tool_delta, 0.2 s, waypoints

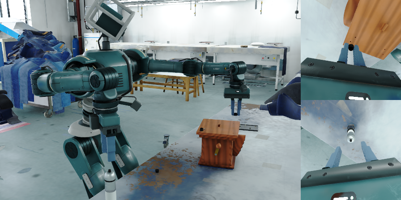R -124 351 821, 0 100 0, 37 0 -93, 56. L 389 412 1404, 0 100 0, -99 0 14, 15. Base. Camera 623, 0 24 97, 100 2 0

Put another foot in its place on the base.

R500500500500500499500 L499499524499500501498 B500500500
